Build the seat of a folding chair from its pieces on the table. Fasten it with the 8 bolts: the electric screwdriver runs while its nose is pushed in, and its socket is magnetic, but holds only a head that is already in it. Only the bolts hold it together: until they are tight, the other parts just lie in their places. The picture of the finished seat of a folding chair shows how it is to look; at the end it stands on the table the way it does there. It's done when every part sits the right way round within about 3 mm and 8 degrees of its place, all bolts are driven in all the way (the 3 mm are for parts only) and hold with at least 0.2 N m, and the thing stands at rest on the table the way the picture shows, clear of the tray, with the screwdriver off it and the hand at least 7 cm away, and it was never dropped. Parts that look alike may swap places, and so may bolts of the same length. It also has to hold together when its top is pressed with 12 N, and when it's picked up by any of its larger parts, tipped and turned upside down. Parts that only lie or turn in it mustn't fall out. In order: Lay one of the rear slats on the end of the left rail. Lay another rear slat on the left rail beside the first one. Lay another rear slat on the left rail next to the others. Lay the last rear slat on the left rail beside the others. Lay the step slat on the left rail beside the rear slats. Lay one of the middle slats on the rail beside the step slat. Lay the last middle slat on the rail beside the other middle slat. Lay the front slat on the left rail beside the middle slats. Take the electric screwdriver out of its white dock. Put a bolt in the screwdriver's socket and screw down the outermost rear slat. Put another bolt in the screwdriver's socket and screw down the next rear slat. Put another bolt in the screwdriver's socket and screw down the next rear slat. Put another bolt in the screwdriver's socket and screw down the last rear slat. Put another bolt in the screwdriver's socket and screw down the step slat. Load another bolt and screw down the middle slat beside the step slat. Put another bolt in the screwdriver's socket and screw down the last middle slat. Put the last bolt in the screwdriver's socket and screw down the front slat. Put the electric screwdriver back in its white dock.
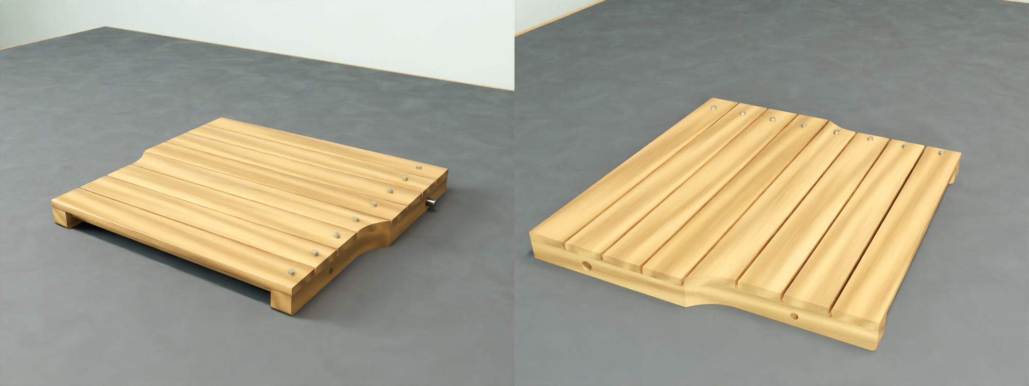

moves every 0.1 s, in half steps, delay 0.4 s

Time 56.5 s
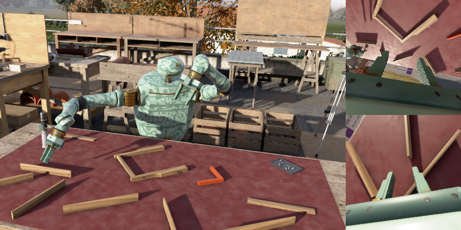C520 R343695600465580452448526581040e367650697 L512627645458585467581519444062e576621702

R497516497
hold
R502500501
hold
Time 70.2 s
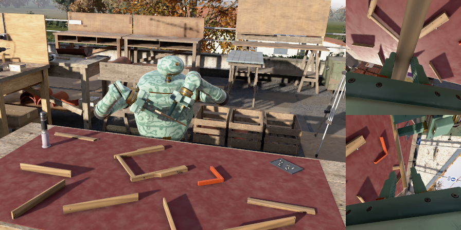C520 R490628616589546499545414522031e409648663 L501647639456584467580520444034e572634697

R436474493 L500522511508488497500
R423472488 L502542516516478493500
R415472487 L502562522525466491500
R416476488 L500578528530458489500
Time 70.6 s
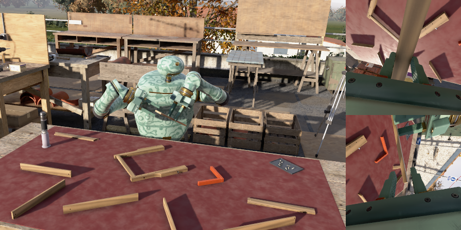C520 R483625615589546499545414522031e406645664 L502648639457584467582520446034e572634697

R427480490 L499586534531454487500
R443484492 L503590536529450486500
R465490497 L507592537528446483500
R481494499 L504592538526446483500
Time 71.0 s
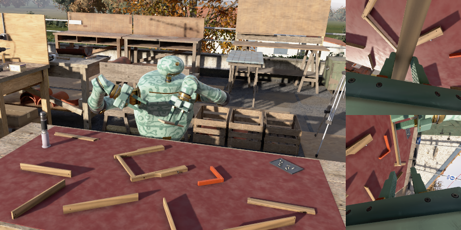C520 R465620612589546499545413522031e402638667 L501662644470592474593522471034e572635697

L502590538525448482500
R499498502 L502584533521452480500
L498574525515460484500
L498564516509472489500
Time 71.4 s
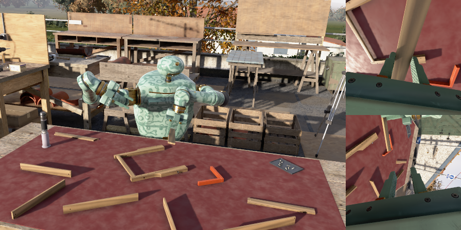C520 R456618610589546499545414521031e401633668 L501679650488598485599514509034e570636696

L498550510505484493500
L500534506
L501520503
L502512501500500500500
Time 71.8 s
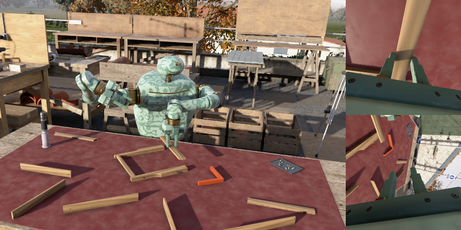C520 R455617610589546499546414521031e401633668 L501698656503600497591498542034e564639695

R499498502 L500504500
hold
hold
hold
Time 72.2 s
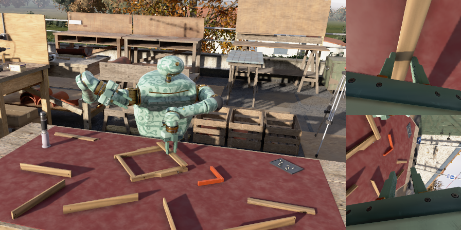C520 R456617610589547499546414521031e401633668 L501705657505600499589496546034e563642694

hold
hold
hold
hold
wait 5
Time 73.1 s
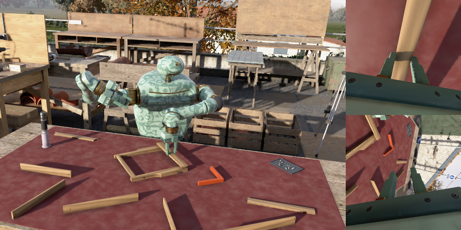C520 R455617610589546499546414521031e401633668 L501705656505600499589496546034e563642694

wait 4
L499500502
L500502500
L500506500
L500508500
L501506503
L501504503
L500502500
hold
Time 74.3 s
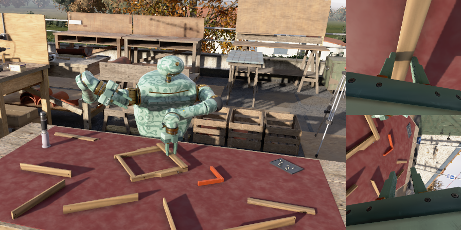C520 R455617610589546499546414521031e401633668 L501707656506600499589496546034e563643694

hold
hold
hold
hold
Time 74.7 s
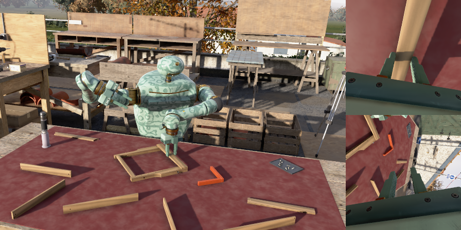C520 R455617610589546499546414521031e401633668 L501708656506600499589495546034e563643694

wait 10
L499498502500500500514
L499498502500500500509
hold
hold
hold
hold
hold
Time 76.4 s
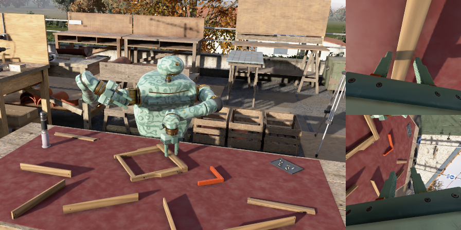C520 R455617610589546499546414521031e401633668 L501707656506600499588495546043e563643694

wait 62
L501492503
L501482503
L500470500
L500464500
L500464500
L500468500
L500474500
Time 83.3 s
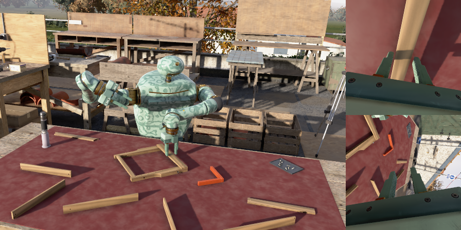C520 R455617610589546499546414521031e401633668 L501704656505600499589496546043e563641694

L499484502
hold
hold
hold
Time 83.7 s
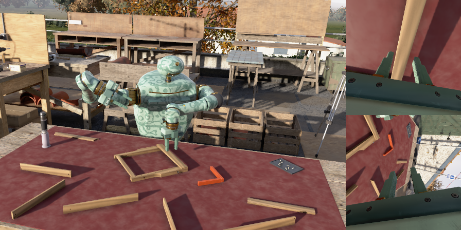C520 R455617610589546499546414521031e401633668 L501698656505600499589496546043e563637695

hold
B501501503
B503504515
B506509532
B509513547
B511515557
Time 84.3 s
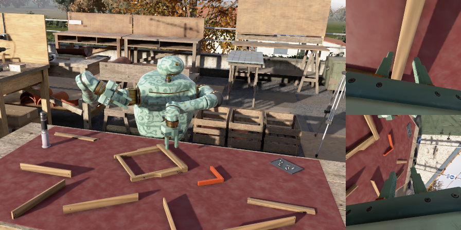C520 R456617610589546499545414522031e401633667 L501697656506600499588495547043e564636695

B511516558
B510515552
B508511539
B505506522
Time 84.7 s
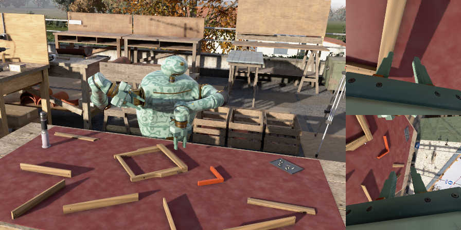C520 R486618606588546511542414527031e424633656 L525697658506600500581495558043e581636705

hold
hold
hold
hold
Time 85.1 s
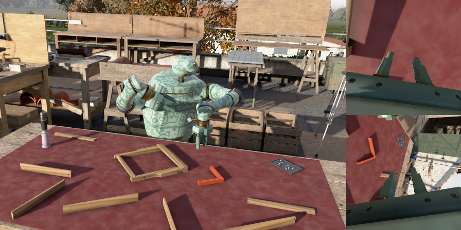C520 R513617606586547521539414532031e445633648 L545697662505600500574496567043e596636715

hold
hold
hold
hold
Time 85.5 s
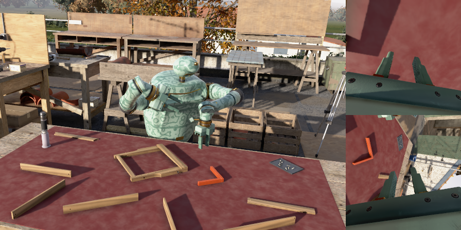C520 R513617606586547521539414532031e446633648 L545697662506600501574496567043e596636715

hold
hold
hold
hold
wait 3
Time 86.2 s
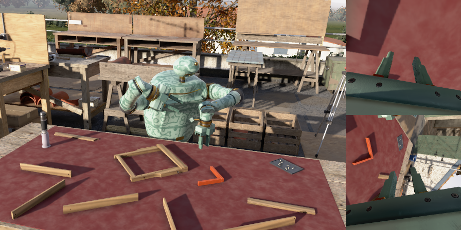C520 R513617606586546521539414532031e446633648 L545697662506600501574496567043e596636715

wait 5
R496502499501502503509 L500494500497498501519
R491512494502506505500 L503482497494496504500
R482526486506514511500 L507466494488492508500
R467544476512524518500 L511446489482486512500
R456560465514532523500 L517426485475480518500
R448572457517540528500 L520408482469476522500
R446578452518546531500 L522402483468476526500
